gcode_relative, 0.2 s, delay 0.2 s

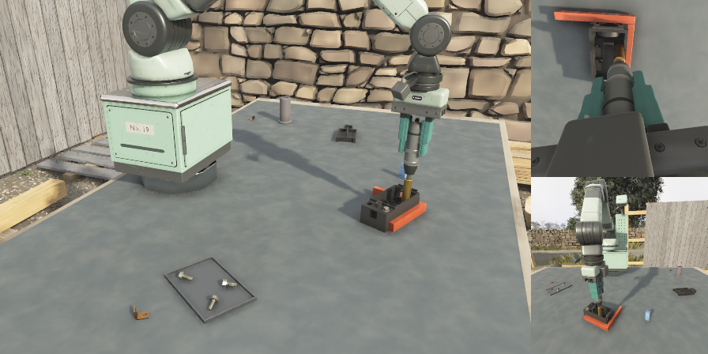R 570 8 158, -1 0 -100, 99 -17 -1, 30. Camera 638 -919 476, -36 84 -40, 92 39 -1

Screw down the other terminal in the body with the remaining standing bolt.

G91 G1 X-3.3 Y-0.4 Z1.3 A0.0 B0.0 C0.0 S20.1
